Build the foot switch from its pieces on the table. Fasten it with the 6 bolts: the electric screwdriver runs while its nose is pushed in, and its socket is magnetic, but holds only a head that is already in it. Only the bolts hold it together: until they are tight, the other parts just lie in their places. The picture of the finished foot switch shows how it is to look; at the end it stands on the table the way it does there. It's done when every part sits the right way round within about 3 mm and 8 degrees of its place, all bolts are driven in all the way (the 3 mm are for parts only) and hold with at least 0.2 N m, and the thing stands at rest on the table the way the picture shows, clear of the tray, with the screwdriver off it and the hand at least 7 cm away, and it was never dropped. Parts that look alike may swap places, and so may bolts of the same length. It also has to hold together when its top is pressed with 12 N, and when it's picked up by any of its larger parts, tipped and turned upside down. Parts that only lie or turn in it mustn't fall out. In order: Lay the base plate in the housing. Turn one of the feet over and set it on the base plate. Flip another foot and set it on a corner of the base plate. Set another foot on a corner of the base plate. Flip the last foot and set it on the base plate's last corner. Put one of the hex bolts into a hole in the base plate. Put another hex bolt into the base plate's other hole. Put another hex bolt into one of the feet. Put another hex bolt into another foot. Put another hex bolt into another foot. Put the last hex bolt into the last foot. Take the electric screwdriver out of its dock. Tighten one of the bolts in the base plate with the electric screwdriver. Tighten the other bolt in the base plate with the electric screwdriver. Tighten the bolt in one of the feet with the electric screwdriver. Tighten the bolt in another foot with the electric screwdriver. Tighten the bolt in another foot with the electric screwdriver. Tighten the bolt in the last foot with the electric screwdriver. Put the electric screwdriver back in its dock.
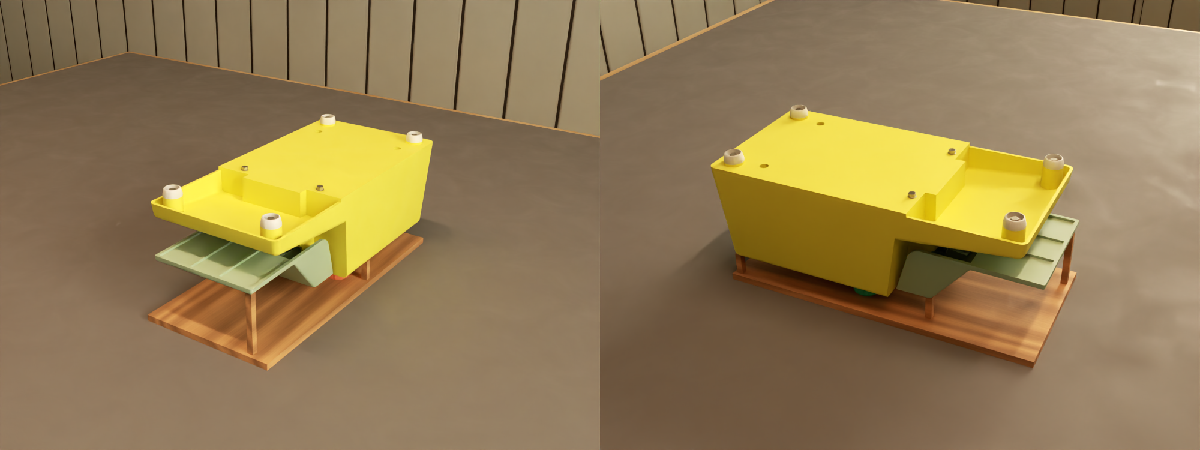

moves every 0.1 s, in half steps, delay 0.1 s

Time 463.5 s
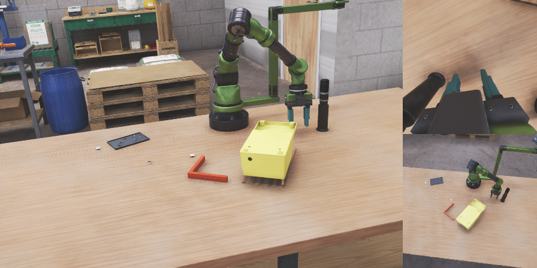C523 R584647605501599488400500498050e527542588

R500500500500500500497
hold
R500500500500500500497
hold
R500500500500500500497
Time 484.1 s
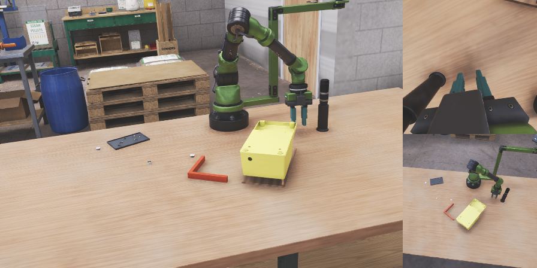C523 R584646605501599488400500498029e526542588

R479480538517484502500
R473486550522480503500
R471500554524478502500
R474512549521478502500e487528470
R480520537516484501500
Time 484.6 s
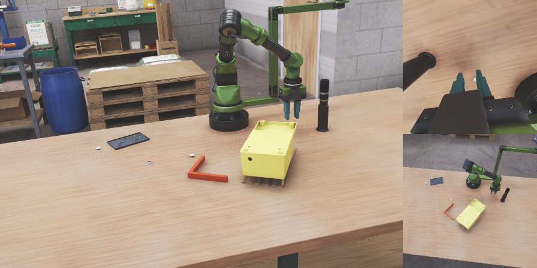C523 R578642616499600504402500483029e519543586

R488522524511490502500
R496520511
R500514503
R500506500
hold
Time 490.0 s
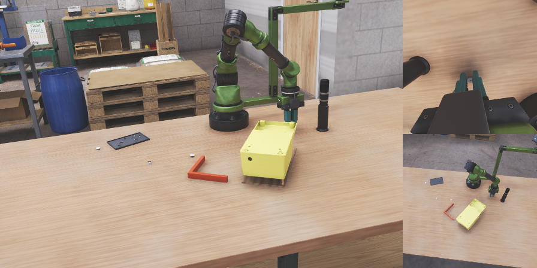C523 R578650608503599490403500474016e523543586

R524494388445500486500e529476536
R523492386445500486500
R522492392448500487500
R521494404452500489500
R518500427460500490500
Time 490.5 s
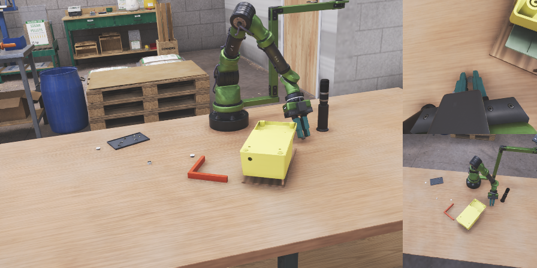C523 R584648578514583446403500474016e531538593

R513504450471500491500
R505506474482500493500
R499508496490500497500
R496508511
R496506515
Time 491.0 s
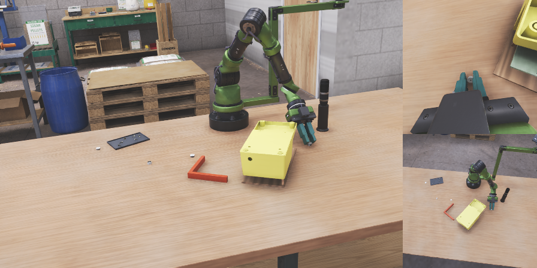C523 R586650569518570431403500474016e539543590

R496504515
R496504515501500502496
R496504515501500502509
R497504512
R497504510
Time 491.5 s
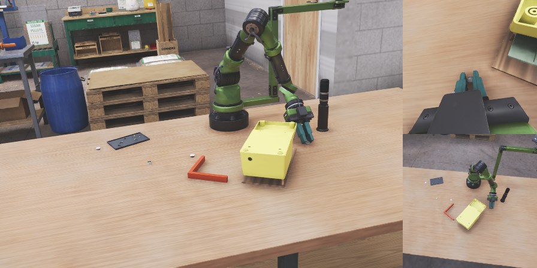C523 R585651573518570431403499474016e541544591

R499502506
R501500504
R500500503
hold
hold
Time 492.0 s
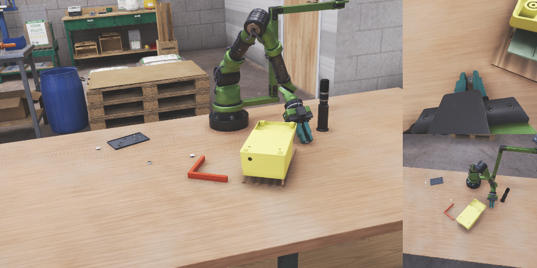C523 R584651575518570431403499474016e542544591

hold
hold
R500500500500500500515
R500500500500500500510
hold
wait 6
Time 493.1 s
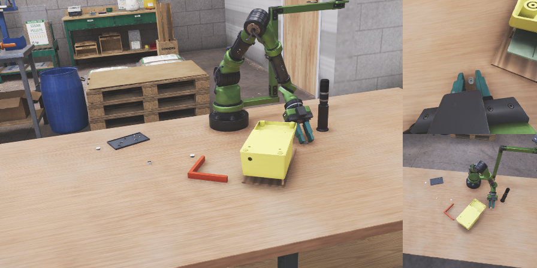C523 R584651575518570431403499474026e542544591

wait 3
R500498500
R500496500502500499500
R499494498506500501504
R499494498514500505500
R500494500525500507500
R500496500540500510500e434482499
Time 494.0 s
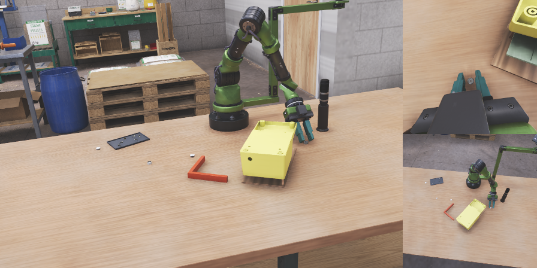C523 R584650575516575436403499474026e539542591

R498498501550500513497
R500498503555500514500
R501498504558500514500e448524464
R502500506554500512496
R500500507546500511509
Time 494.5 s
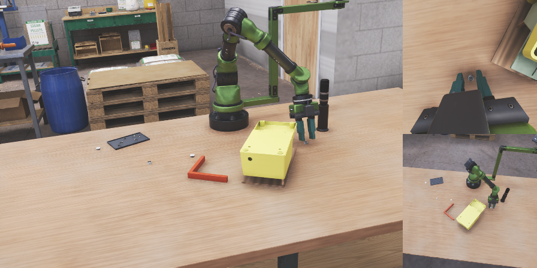C523 R584649575506597478403500475027e523542588

R499500506533498508500
R500500503521498504500
R498500501510500503500
hold
hold
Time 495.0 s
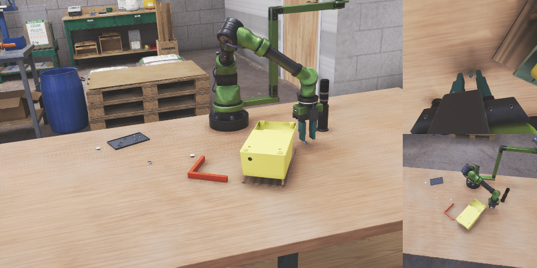C523 R584648575501600500403501474029e519549580

hold
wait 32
R500504500
R500510500500500500503
R500514500
R500516500500500500496
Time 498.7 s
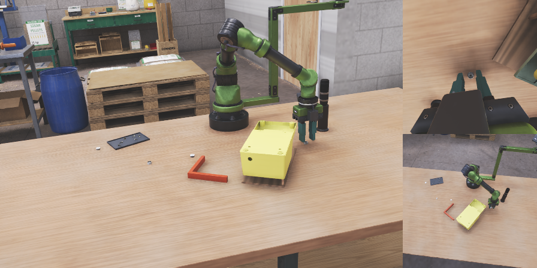C523 R584650575501600500403500474029e519549580

R500516500
R499516498
R499510498500500500497
R500506500
R500502500500500500497
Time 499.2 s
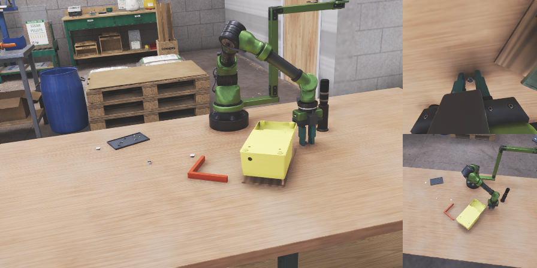C523 R584653575501600500403501474025e520551579

hold
R500502500500500500497
R503502500502498499497
R502502499502500499497
hold
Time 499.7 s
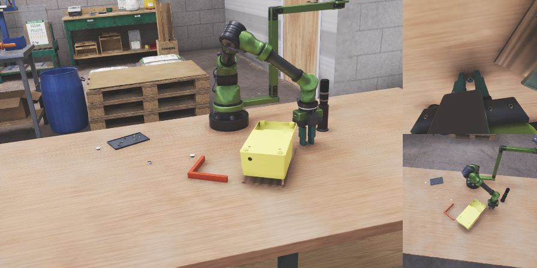C523 R584653575500600500403500474026e521551578

R500502500500500500497
hold
R500502500499500498497
hold
R499502498500500500497
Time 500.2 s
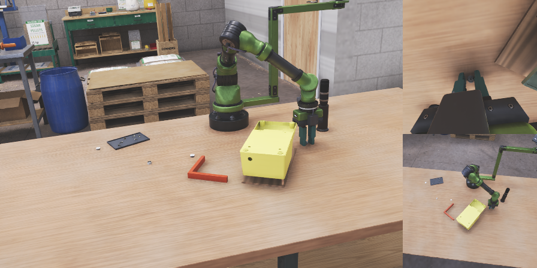C523 R584653575501600500403500474023e521551579

R500502500500500500497
R503502500500500500497
hold
R501502502502500499497
R500502500502500499497
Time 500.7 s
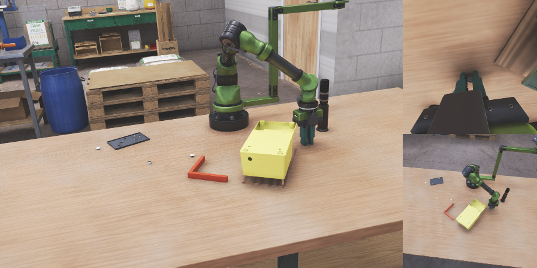C523 R584654575500600500403500474016e521551579

hold
hold
hold
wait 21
R500498500
R500494500
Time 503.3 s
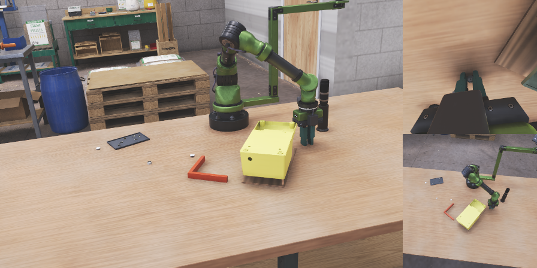C523 R584653575500600500403500474016e521551578

R497478500500498500500e489492506
R493462498500494500500
R488444497500490500500
R480428497500484500500
R475414496500478500500e453462540
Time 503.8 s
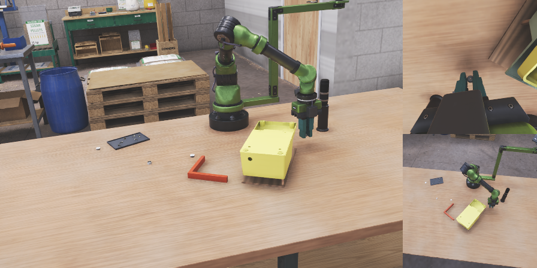C523 R582643575501600500405501469016e517548582

R469408495500474500500
R464408495500470500500
R460412493500466500500e450472547
R454426492501460502500
R446444491500454503500
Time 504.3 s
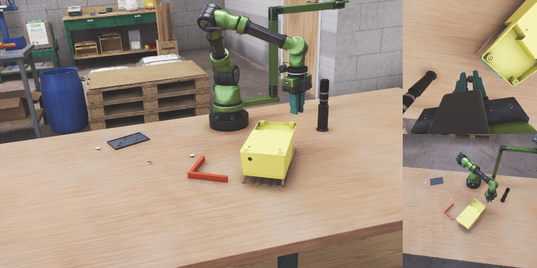C523 R573619573501600500417501444016e503538594

R436466488498448501500e441502524
R429490488500442500500
R427506489501438502500
R429514488501440502500e433534500
R437518489500448500500e428556481
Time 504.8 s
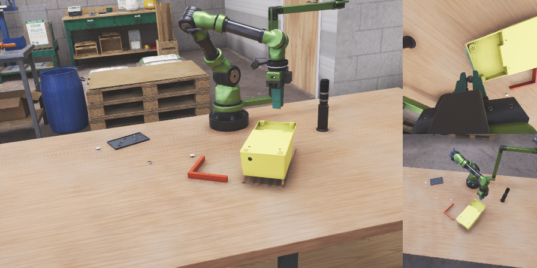C523 R555614570501600500457500410016e487539601

R451518491500458500500e431576464
R468516494500472503500e451570464
R483514498500486503500
R494510499e493518490
hold
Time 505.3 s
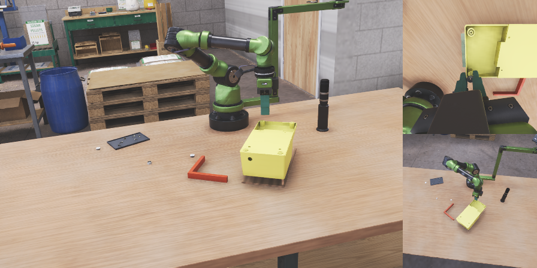C523 R545618568500600499484500401016e472554595

R500500500500500500500
R500500500
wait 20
R500504500
R498510501e493518490
R497516500
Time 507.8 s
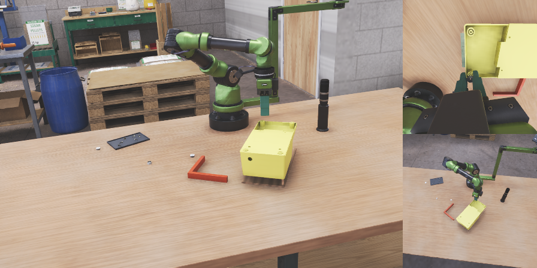C523 R545619568500600499484499401016e472555594

R497520500e492526486
R497522500
R497520500
R497514500
R500506500
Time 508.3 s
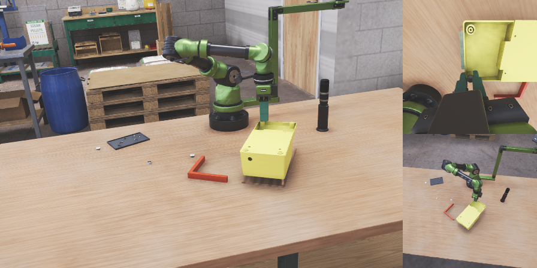C523 R544624568500600499484499401016e470561591

R500502500
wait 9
R500500500500500500509
hold
hold
hold
hold
hold
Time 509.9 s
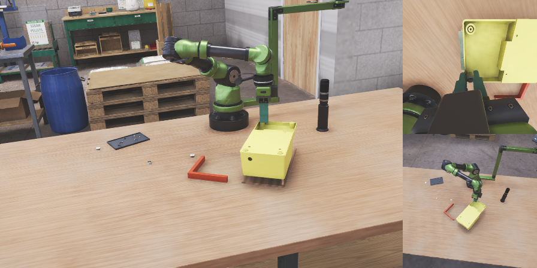C523 R544625568500600499484499401025e470561591

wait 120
R500496500
R500490500
R500478500e497504500
R500464500e496510495
R500446500e498510494
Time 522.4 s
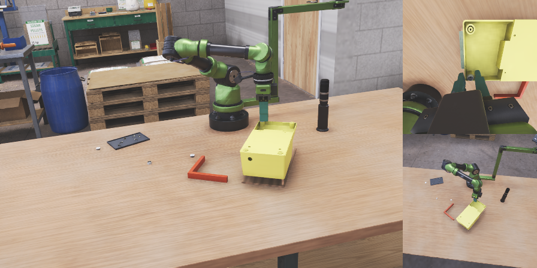C523 R544623568500600499484499401025e470561591

R500432500e502508493
R500420500e506504491
R499412498e512500489
R500408500e516484495
R501406502
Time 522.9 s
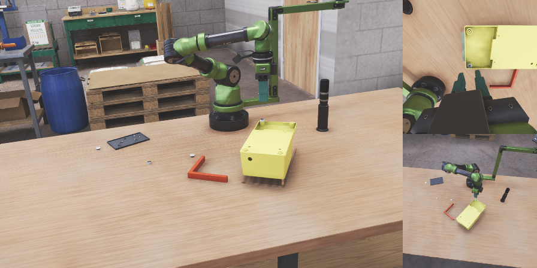C523 R544603568501600499484499401025e470563589

R503406500e523444528
R500410500
R500420500e523454528
R500434500500500500505e522470513
R502452499
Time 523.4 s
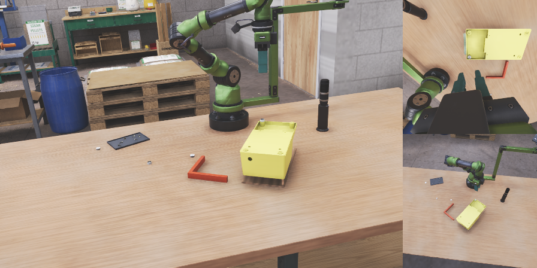C523 R544579568500600499483499401025e476550596

R502468499
R500486500
hold
R500500500
hold
hold
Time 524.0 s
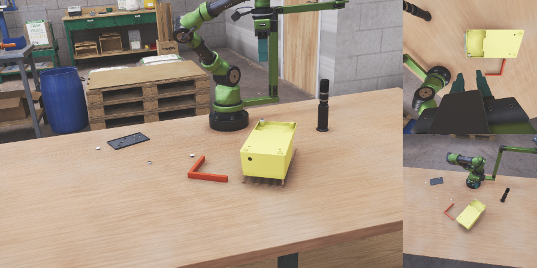C523 R544571568500600499484499401030e479546598

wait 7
R499504498501498502500
R498510497504496505500
R496518498503496508500
R496524498504496509500
R493528498508494511500e513486508
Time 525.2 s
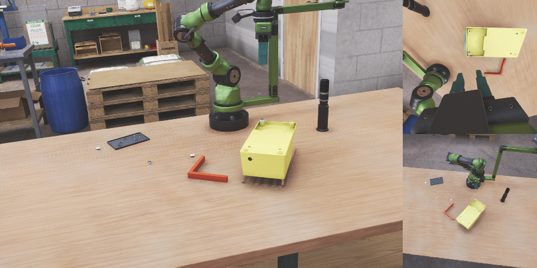C523 R543574568496600501486501401030e480545598

R489532496511492514500
R484538495512492516500e518480514
R480542497514492515500e519478516
R473544497516492515500e520478517
R466544498519494516500e523478518
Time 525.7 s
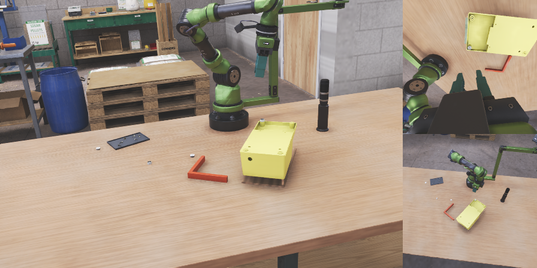C523 R539584567482598512492511401030e484541601

R462544499519496516500e526476518
R454544502520496513500e527476523
R448542507521498512500e528474524
R442538509522502509500e529476526
R438532511519506506500e530476527
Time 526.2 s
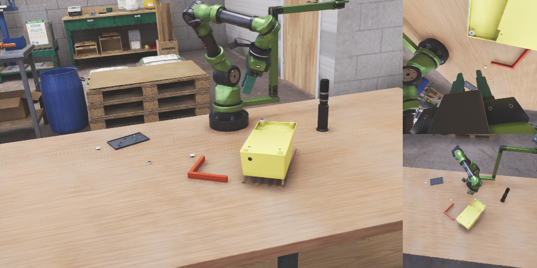C523 R527596567469590530493529405030e491534606

R435528513517508502500e530476530
R435528516514510499500e531478529
R438528517512514496500e530480527
R443530517505516494500e528484524
R452532516500520490500e525486524
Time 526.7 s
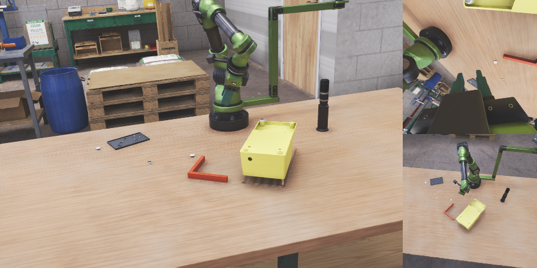C523 R510605572474585546484543411030e499529613

R458536511494522489500e522490519
R465540506489526488500e519492516
R470542503484528489500e517492512
R473540497480530490500e515494514
R472538493477534492500
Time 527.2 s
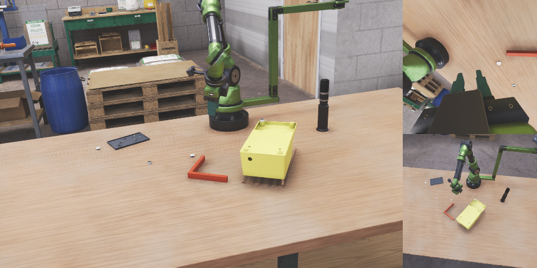C523 R499615574493591542468538413030e505526618

R472534489476534495500e511494512
R468528487475534496500
R466520485473534497500e514494515
R465516486474534499500
R465512486476532501500
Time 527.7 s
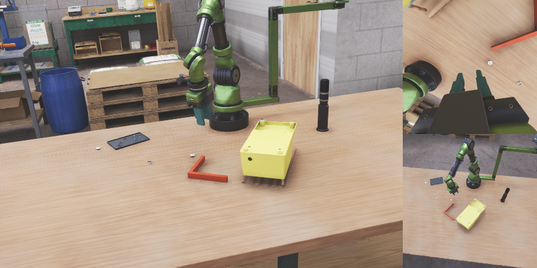C523 R491623571508598519442520421030e507525621

R463510487478530501500e508496511
R464506489480528503500
R468502491482524503500
R469502495485522504500
R474500495487518502500
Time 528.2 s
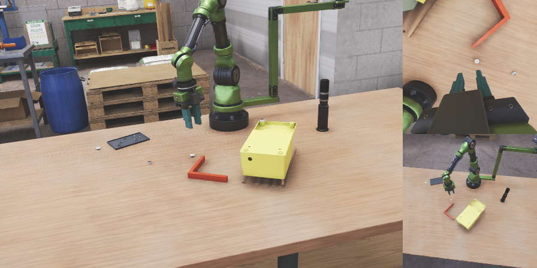C523 R482625568508600498422505437030e509524624

R479500496490514503500
R486500498494510502500e508500501
R492500499496506501500
hold
hold
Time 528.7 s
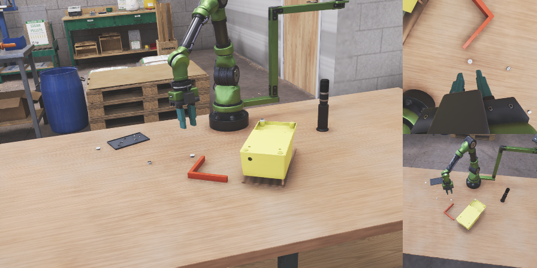C523 R477625567506599490416500445030e510523625

hold
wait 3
R500508500
R500518500
R501534502
R501550502
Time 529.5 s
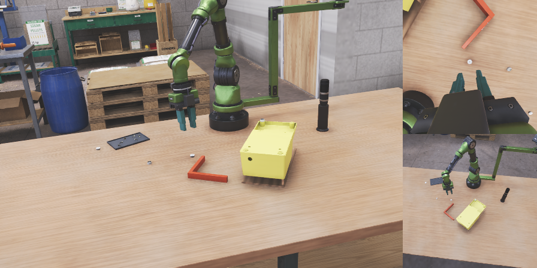C523 R477628567506599490416500445030e509524624

R500562503
R500566500
R500560500
R500548500
R500532500
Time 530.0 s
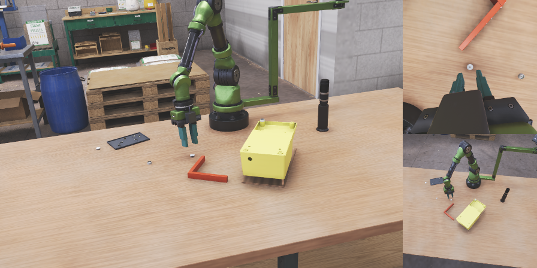C523 R478644567506599490416500445030e504527614

R500520500
hold
R500502500
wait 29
R500500500500500500497
R500504500500500500496
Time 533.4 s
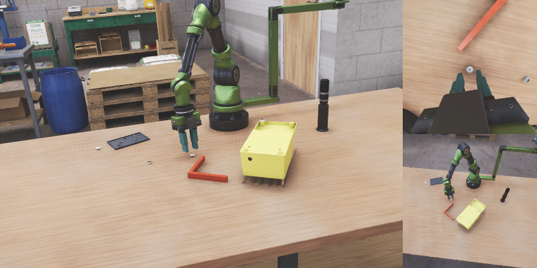C523 R478648567506599490416500445030e502529611

R500508500500500500509
R499512498
R499514498500500500497
R499516498
R500516500500500500497
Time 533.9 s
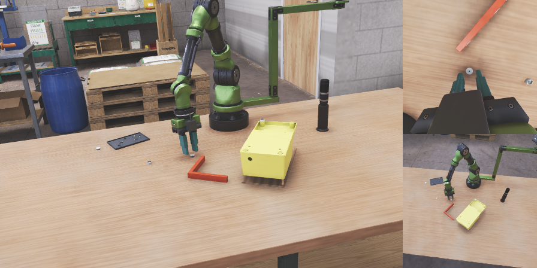C523 R477650567506599490416500445029e500530609

R500512500
R500508500
hold
R500500500500500500497
R500500500
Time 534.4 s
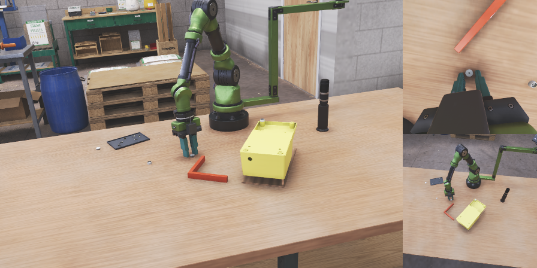C523 R477653567506599490416500445026e499531607

hold
R500500500500500500497
hold
R500500500500500500497
hold
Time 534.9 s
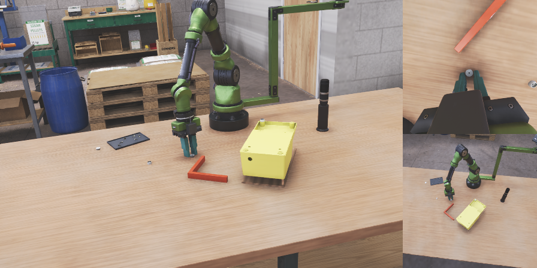C523 R477653567506599490416500445017e499531607

R500500500500500500497
hold
hold
R500500500500500500496
R500500500500500500509
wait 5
R500500500500500500509
hold
hold
hold
hold
R500498500
R500494500
R501490502505500504500
R502488506514500509500
R504490509525500517500
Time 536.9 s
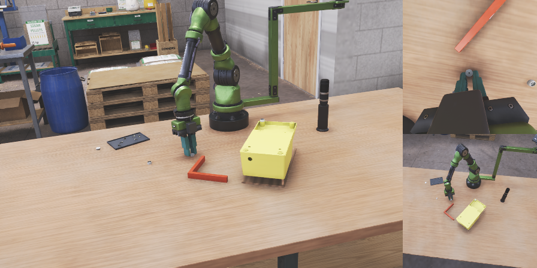C523 R477652567505599491416500445016e500531608

R504492512534500522500
R506494515542500526500
R508494517548500531500
R508494517552500533500
R508494517553500535500
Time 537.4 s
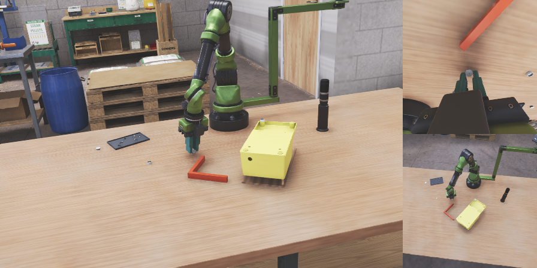C523 R479649571484596524417500445016e513534598

R508494514548500531500
R508496511540500527500
R508500507533500521500
R510506500524500515500
R508508494513500508500
